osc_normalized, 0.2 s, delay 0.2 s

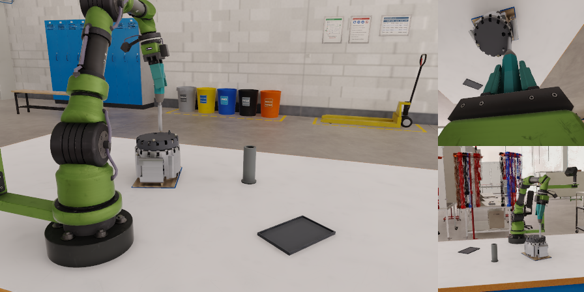R 459 78 294, 5 -20 -98, 95 30 -1, 36. Camera -504 -452 383, 91 31 -26, 33 -94 1

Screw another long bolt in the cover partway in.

[0.005, -0.001, -0.001, 0.000, 0.000, 0.000, 0.99]
